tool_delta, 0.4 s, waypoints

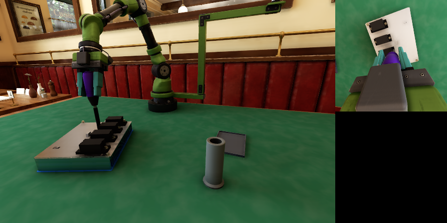R -251 97 518, -4 94 -34, -99 1 13, 41. Camera 283, -1 31 95, 100 4 0

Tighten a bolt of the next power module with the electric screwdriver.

R498500505500500500461
